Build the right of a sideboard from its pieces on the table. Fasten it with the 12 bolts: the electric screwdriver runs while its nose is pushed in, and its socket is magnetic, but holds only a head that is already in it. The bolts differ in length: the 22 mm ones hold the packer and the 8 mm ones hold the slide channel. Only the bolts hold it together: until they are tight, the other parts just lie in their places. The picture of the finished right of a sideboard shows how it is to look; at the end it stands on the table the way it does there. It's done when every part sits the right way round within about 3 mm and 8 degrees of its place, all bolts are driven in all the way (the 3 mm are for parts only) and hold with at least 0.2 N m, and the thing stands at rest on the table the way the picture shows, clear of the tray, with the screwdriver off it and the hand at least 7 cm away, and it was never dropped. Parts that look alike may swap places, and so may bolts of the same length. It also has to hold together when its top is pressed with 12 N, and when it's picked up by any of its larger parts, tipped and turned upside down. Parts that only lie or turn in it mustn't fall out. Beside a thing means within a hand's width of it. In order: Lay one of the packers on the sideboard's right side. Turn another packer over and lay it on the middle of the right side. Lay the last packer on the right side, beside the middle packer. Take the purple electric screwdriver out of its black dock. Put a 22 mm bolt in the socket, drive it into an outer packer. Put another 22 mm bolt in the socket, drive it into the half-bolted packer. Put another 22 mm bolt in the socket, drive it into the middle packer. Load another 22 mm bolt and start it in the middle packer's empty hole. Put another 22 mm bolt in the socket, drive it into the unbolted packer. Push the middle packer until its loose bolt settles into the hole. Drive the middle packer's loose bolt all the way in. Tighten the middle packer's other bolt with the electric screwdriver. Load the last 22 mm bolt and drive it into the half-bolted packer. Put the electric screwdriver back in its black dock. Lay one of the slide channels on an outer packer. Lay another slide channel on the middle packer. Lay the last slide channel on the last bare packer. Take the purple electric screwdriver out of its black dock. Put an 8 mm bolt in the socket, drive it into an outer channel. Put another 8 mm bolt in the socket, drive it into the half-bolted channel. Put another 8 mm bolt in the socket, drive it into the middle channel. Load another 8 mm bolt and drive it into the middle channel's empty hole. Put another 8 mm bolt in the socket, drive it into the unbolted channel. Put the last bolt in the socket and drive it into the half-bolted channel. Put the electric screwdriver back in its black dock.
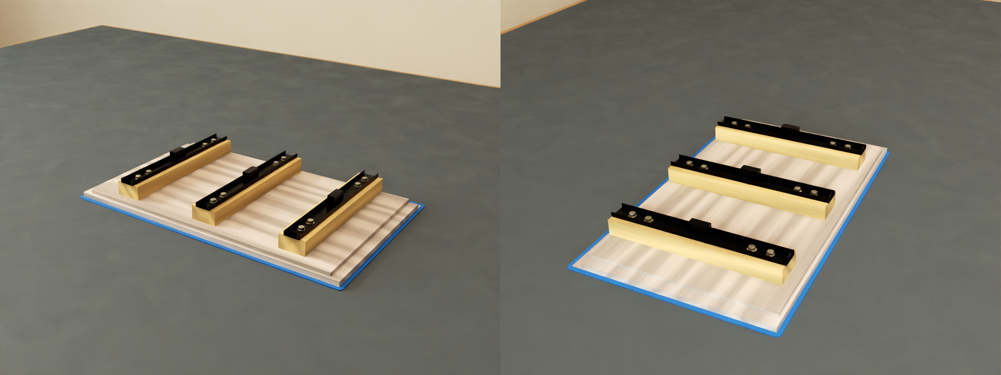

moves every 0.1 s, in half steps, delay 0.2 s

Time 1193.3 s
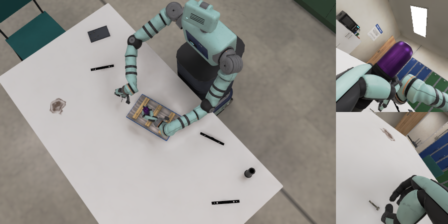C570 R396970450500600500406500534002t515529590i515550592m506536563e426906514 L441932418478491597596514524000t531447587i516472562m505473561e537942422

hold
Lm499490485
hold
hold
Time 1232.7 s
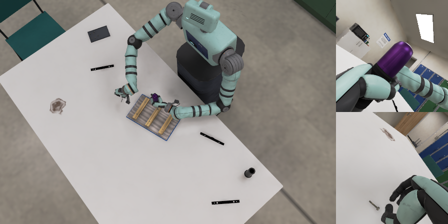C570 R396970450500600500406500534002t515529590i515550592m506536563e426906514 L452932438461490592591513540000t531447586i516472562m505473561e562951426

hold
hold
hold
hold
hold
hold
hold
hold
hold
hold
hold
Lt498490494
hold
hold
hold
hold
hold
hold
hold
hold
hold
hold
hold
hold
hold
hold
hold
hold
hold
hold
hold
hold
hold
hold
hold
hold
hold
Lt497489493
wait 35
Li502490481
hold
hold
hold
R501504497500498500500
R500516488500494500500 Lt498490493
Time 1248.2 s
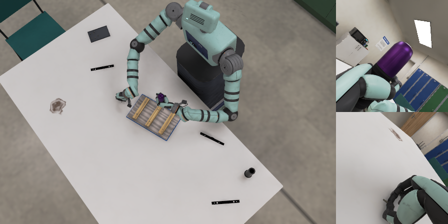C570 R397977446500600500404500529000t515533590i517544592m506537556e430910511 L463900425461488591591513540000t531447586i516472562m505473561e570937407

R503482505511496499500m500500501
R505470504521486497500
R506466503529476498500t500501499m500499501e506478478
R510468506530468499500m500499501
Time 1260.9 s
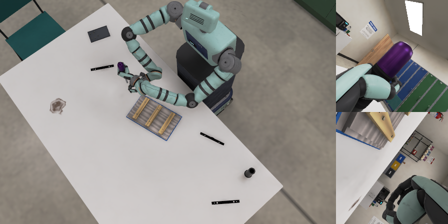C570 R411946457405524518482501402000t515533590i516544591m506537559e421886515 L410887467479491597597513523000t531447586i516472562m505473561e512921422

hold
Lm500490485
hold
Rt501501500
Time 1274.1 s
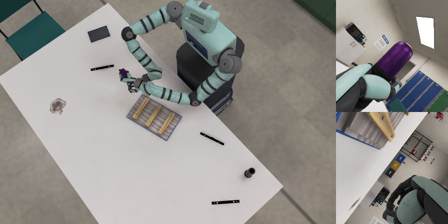C570 R411946457405524518482501402000t515533590i516544591m506537559e421886515 L407902465459483589589512544000t531447586i516472562m505473561e518933430

hold
hold
hold
hold
hold
Lm499490486
hold
hold
hold
Lm500490486
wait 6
Lm501490486
hold
hold
hold
hold
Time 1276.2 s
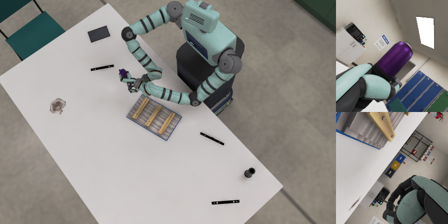C570 R411946457405524518482501402000t515533590i516544591m506537559e421886515 L407902465459483589589512544000t531447586i516472562m505473561e518933430

Lm500490486
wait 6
L504496502
L505500504m499490486
L505502504
L504502502
hold
L503496501m500490486
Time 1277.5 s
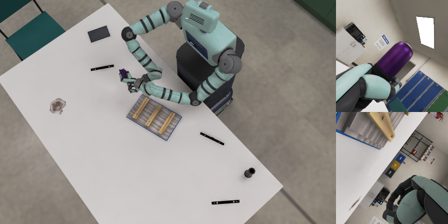C570 R411946457405524518482501402000t515533590i516544591m506537559e421886515 L408903465459483589589512544000t531447586i516472562m504473561e518934431

L502496499
hold
hold
hold
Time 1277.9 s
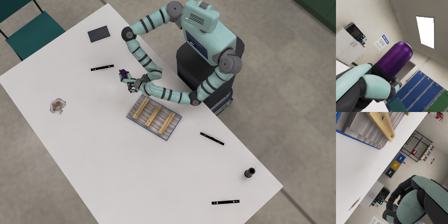C570 R411946457405524518482501402000t515533590i516544592m506537559e421886515 L407904465459483589589512544000t531447586i516472562m504473561e518934431

hold
hold
hold
Lm501490486
hold
hold
hold
Li502490481
Lm500490486
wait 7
Lm499490486
hold
hold
hold
hold
hold
hold
Li501490482m500490486
hold
hold
hold
hold
Rt500501500i500499500
Rt500499500i500501500 Lm501490486
Rt500498500i500502500
Rt500497500i500503500
Rt500496500i499505500m500500501
Ri499505500m500500502
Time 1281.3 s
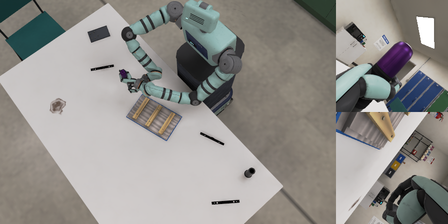C570 R411946457405524518482501402000t515532590i516545592m506537559e421886515 L407904465459483589589512544000t531447586i516472562m505473561e518934431

Rm500500502
Rm500500502
Lm500490486
L504492502i502490481
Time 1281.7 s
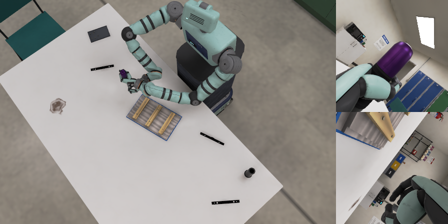C570 R411946457405524518482501402002t515529590i515550592m506537561e421886515 L407904465459483589589512544000t531446586i516472562m505473561e518934431

L504488500
L504484500
L504478500
L504476500
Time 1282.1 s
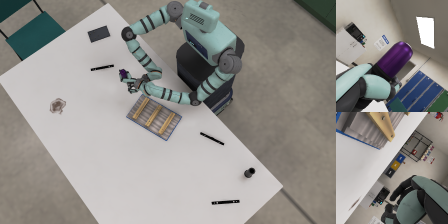C570 R411946457405524518482501402002t515528590i515551592m506537562e421886515 L407902465459483589589512544000t531447586i516472562m505473561e518933430

L504474500e495480480
L503474501m499490486
L503480501
L504486502e497490490
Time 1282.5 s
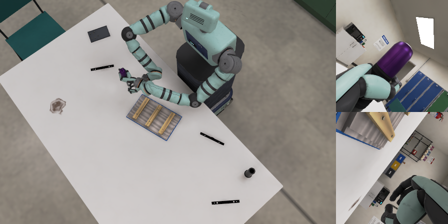C570 R411946457405524518482501402002t515528590i515551592m506537562e421886515 L407898465459483589589512544000t531447586i516472562m505473561e517930426

hold
hold
hold
hold
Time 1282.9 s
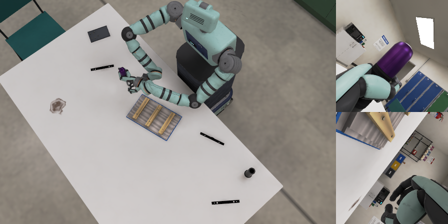C570 R411946457405524518482501402002t515528590i515551592m506537562e421886515 L407897465459483589589512544000t531447586i516472562m504473561e517928425

Lm500490486
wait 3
Lm501490487
hold
hold
Lm500490486
hold
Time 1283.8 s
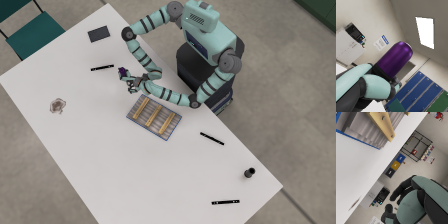C570 R411946457405524518482501402002t515528590i515551592m506537562e421886515 L407897465459483589589512544000t531447586i516472562m505473561e517929425

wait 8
Lt497490494
hold
hold
hold
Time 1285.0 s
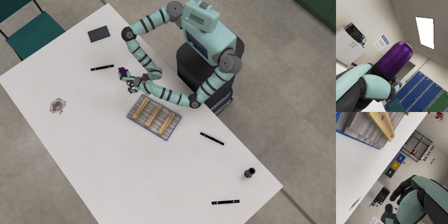C570 R411946457405524518482501402002t515528590i515551592m506537562e421886515 L407897465459483589589512544000t530447587i516472562m504473561e517929425

hold
Lm499490486
hold
hold
hold
Lm500490486
hold
hold
hold
hold
Lt498490493
hold
Lm501490486
hold
Li502490482
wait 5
Lm500490485
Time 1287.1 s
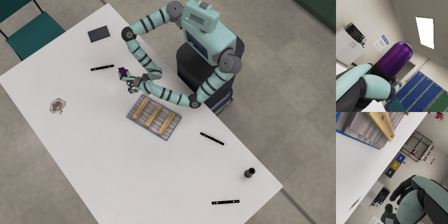C570 R411946457405524518482501402002t515528590i515551592m506537562e421886515 L407897465459483589589512544000t531446586i516472562m505473561e517929425

hold
hold
Lm499490486
hold
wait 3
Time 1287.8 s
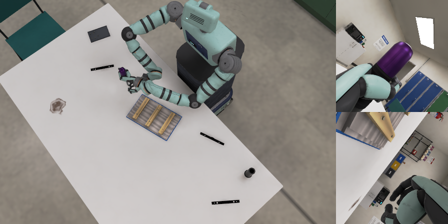C570 R411946457405524518482501402002t515528590i515551592m506537562e421886515 L407897465459483589589512544000t531446586i516472562m504473561e517929425

Li501490482
Lm500490486
hold
hold
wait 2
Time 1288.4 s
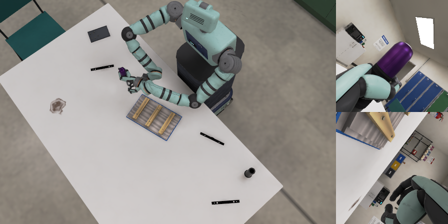C570 R411946457405524518482501402002t515528590i515551592m506537562e421886515 L407897465459483589589512544000t530446586i516472562m504473561e517929425

R512496500 L504488500
R526496497 L505478497m501490486
R538494502498500497500 L511480475497500499500
R542490513493504488500 L524490441
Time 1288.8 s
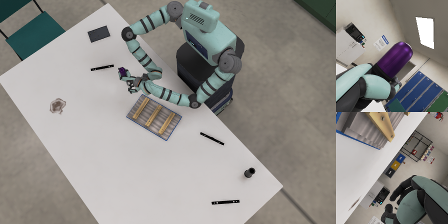C570 R413946457405524518482501402002t515528590i515551592m506537562e421888515 L408896464459483589589512544000t530446586i516472562m504473561e517927423

R535492538487508473500e485500531 L532500418497502499500
R517492566484512459500 L535508407
R501492582480516449500 L535512407496502500500
R490492584478518446500 L535512411m500490486
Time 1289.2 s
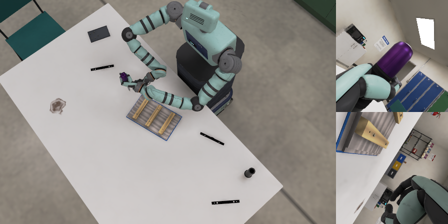C570 R420946463410540519478497403002t515528590i515551592m506537562e418887523 L412895450459484590589512543000t530446586i516472562m505473561e523930419

R477492573476518445500e477446614 L541512415497502499500i502490481
R465492559477518447500 L552516418496502498500
R447492541478518446500 L562520426
R430490526477516444500 L567522437497502499500
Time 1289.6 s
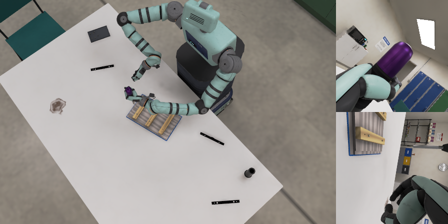C570 R418946479437575519463492407002t515528590i515551592m506537562e413877548 L420899430460486590590513542000t530446586i516472562m505473561e531932413

R413492517477516444500 L574526444
R398496511476516445500 L582526449496502500500m499490486
R406496505478514453500 L585530454
R428492499482510464500e503486501 L588534457497504499500
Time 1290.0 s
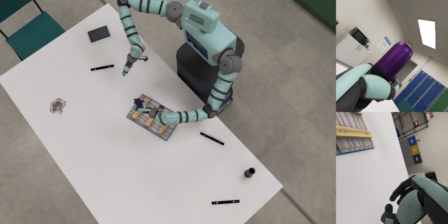C570 R402946484477597511449497414002t515528590i515551592m506537562e416870567 L436905416460488591590513542000t530446586i516472562m505473561e545936410

R458492499488506479500 L586534461
R484494500 L582534465497502499500
L561538474497502499500i502490482m500490486
L534540487
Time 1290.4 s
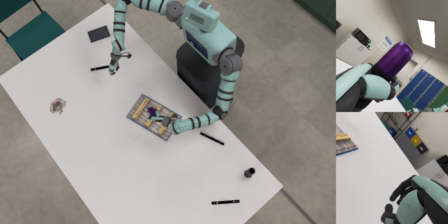C570 R390945484500600501443500418002t515528590i515551592m506537562e417868568 L452912408460489591590513541000t530446586i516472562m504473561e556939410

L515536494
L504528500
L502514503
R504496502 L502502503
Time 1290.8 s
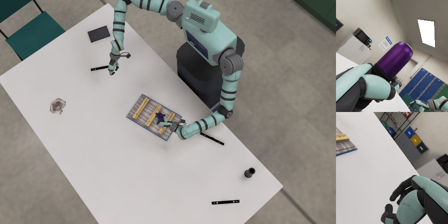C570 R389946484500600500443500418002t515528590i515551592m506537562e416868568 L461922403461489591590513541000t530446586i516472562m504473561e562942413

hold
hold
hold
Lm501490486
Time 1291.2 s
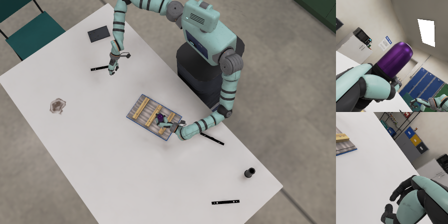C570 R389946484500600500443500418002t515528590i515551592m506537562e416868568 L461924404461490591591513540000t530446586i516472562m504473561e562942413

hold
hold
hold
Lm500490486
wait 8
Lm499490486
hold
hold
hold
Lm500490486
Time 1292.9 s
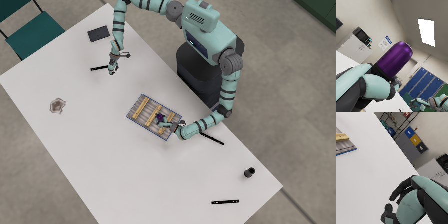C570 R389946484500600500443500418002t515528590i515551592m506537562e417868568 L461924404461490591591513540000t531446586i516472562m504473561e562942413

hold
hold
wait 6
Lm501490486
hold
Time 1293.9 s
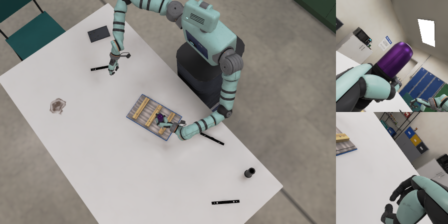C570 R389946484500600500443500418002t515528590i515551592m506537562e417868568 L461924404461490591591513540000t531446586i516472562m504473561e562942413

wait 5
Lm500490486
hold
hold
hold
hold
Lm499490486
hold
hold
hold
hold
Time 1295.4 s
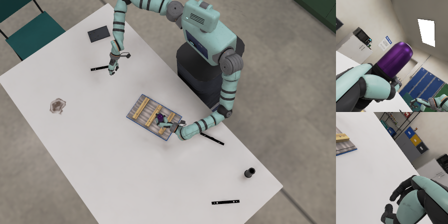C570 R389946484500600500443500418002t515528590i515551592m506537562e417868568 L461924404461490591591513540000t531446586i516472562m505473561e562942413

hold
hold
Lm500490487
hold
hold
hold
Lm501490486
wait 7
Lm500490486
hold
hold
hold
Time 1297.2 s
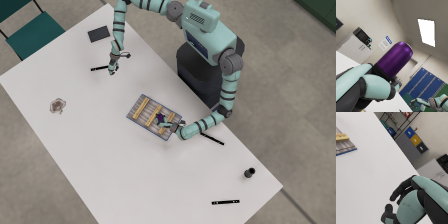C570 R389946484500600500443500418002t515528590i515551592m506537562e417868568 L461924404461490591591513540000t531446586i516472562m505473561e562942413

Lm499490487
hold
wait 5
Lm500490486
Li501489482
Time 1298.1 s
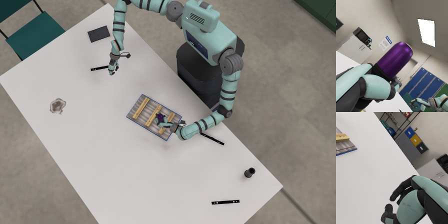C570 R389946484500600500443500418002t515528590i515551592m506537562e417868568 L461924404461490591591513540000t531446586i516472562m504473561e562942413

hold
L500496504
Lm501490486
L500496504
L501500502
L502502503
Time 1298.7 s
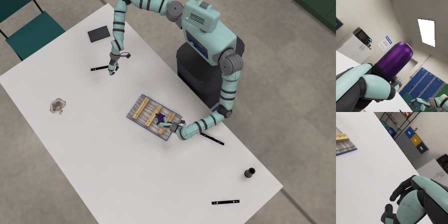C570 R389946484500600500443500418002t515528590i515551592m506537562e417868568 L460924404461490591591513540000t530446586i516472562m505473561e562943413

L502502503
L503502501i502490482
L503500501
L501498502
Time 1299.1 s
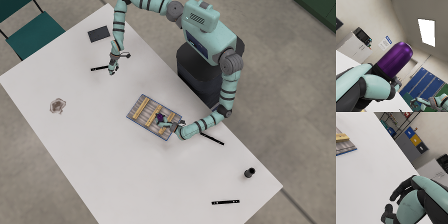C570 R389946484500600500443500418002t515528590i515551592m506537562e417868568 L460925404461490591591513540000t530446586i516472562m505473561e562943414

L501498502
L504500502m500490486
L504504502
L501504502
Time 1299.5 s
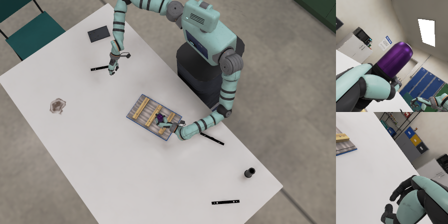C570 R389946484500600500443500418002t515528590i515551592m506537562e417868568 L460926404461490591591513540000t530446586i516472562m505473561e562943414

L500504500
hold
hold
hold
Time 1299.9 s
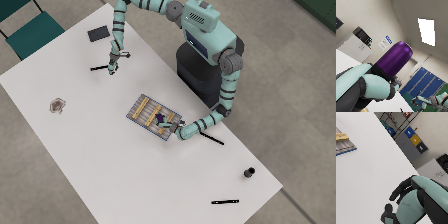C570 R389946484500600500443500418002t515528590i515551592m506537562e416868568 L460928404461489591591513540000t530446586i516472562m505473561e561944415

hold
Lm499490486
hold
hold
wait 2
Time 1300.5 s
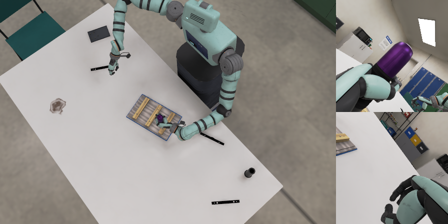C570 R389946484500600500443500418002t515528590i515551592m506537562e416868568 L460928404461489591591513540000t530446586i516472562m504473561e562943415

Lm500490486
Li502490482
hold
hold
hold
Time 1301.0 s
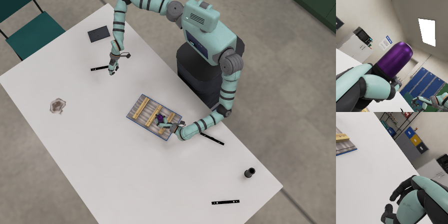C570 R389946484500600500443500418002t515528590i515551592m506537562e416868568 L460928404461489591591513540000t530446586i516472562m504473561e562943415

hold
Lm501490486
hold
hold
hold
hold
Lm500490486
hold
hold
hold
hold
hold
hold
hold
Lm499490486
hold
hold
hold
Lm500490486
hold
hold
hold
hold
hold
hold
hold
hold
hold
Lm501490486
hold
hold
Lm500490486
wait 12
Li502489483m499490486
L504500502
L504504502
L501504502
L501504502m500490486
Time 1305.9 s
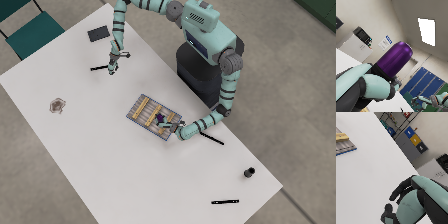C570 R389946484500600500443500418002t515528590i515551592m506537562e416868568 L460929404461489591591513540000t531446586i516472562m504473561e562944415

L503506501500500500500
hold
L502504499
L500504500503500501500m500490486
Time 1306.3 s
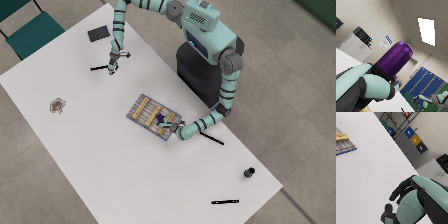C570 R389946484500600500443500418002t515528590i515551592m506537562e416868568 L460929404461490591591513540000t531446586i516472562m504473561e561944415

Li502490482
L503504501
hold
hold
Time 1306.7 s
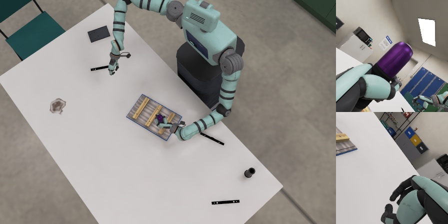C570 R389946484500600500443500418002t515528590i515551592m506537562e416868568 L460930404461490591591513540000t531446586i516472562m505473561e561944415

hold
L502504499
hold
hold
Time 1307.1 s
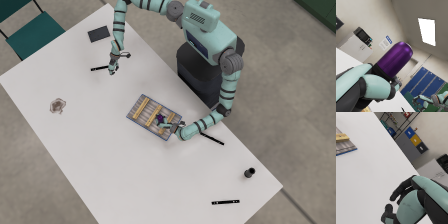C570 R389946484500600500443500418002t515528590i515551592m506537562e416868568 L460930404461490591591513540000t531446586i517472562m505473561e561944415

L503504501
hold
Lm500490486
hold
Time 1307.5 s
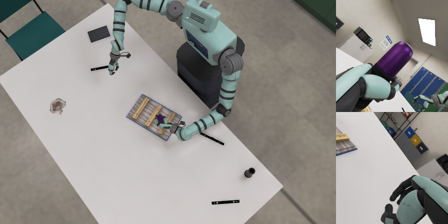C570 R389946484500600500443500418002t515528590i515551592m506537562e416868568 L460930404461490591591513540000t531446586i517472562m505473561e561944415

L503504501i501490482
hold
hold
L502504499
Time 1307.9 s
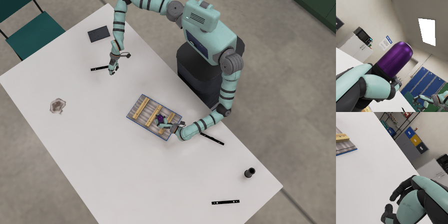C570 R389946484500600500443500418002t515528590i515551592m506537562e416868568 L460930404461490591591513540000t531446586i516472562m505473561e561944415

hold
L503504501
hold
hold
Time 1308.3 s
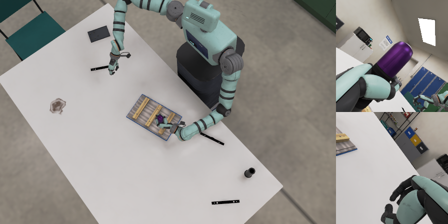C570 R389946484500600500443500418002t515528590i515551592m506537562e416868568 L460931404461490591591513540000t531446586i516472562m505473561e561944416

L503504501
hold
hold
L500504500
